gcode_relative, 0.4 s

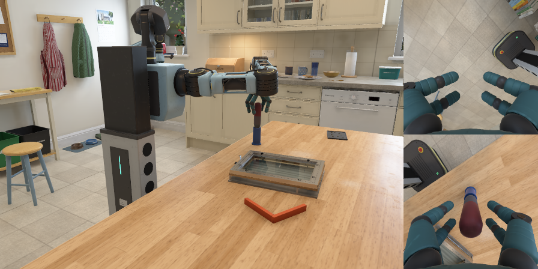R 402 -371 174, 1 1 -100, 87 -50 1, 57, tips 19 -37 131, 19 36 131, -19 36 131, -19 -36 131. L 513 324 302, 0 0 -100, -76 -64 0, 35, tips 19 26 110, 19 -25 110, -19 -25 110, -19 26 110. Base. Camera -994 -922 485, 81 51 -28, 53 -85 -1

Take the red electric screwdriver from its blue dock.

T1 G91 G1 X0.1 Y-0.3 Z-16.0 A0.0 B0.0 C0.0 S33.5
T1 M100 (thumb) 0.0 12.9 -0.7
T1 M100 (index) 0.0 -13.4 0.4
T1 M100 (middle) 0.0 -12.8 0.0
T1 M100 (ring) 0.0 13.7 0.3
T2 G91 G1 X0.0 Y0.0 Z0.0 A0.0 B0.0 C0.0 S35.1
